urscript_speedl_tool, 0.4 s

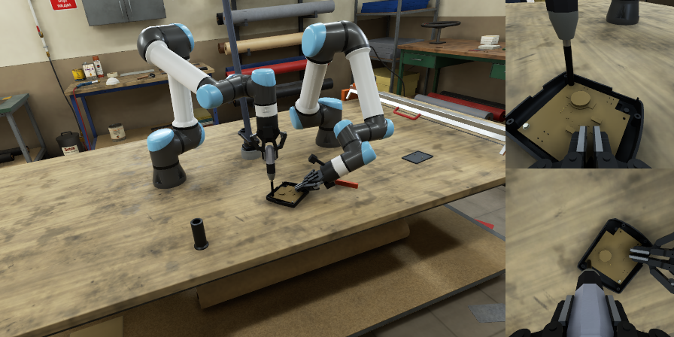R 17 489 1087, 1 100 -1, 100 -1 -1, 31. L 130 650 1106, -87 49 8, 9 -1 100, 6. Camera 684, -4 45 89, 100 9 0

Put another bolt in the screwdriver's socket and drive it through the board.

speedl(in_tool([-0.001, 0.001, -0.009, 0.00, 0.00, 0.00]), a=5) # right
rq_move(191) # right
speedl(in_tool([0.000, 0.000, 0.000, 0.00, 0.00, 0.00]), a=5) # left
rq_move(231) # left
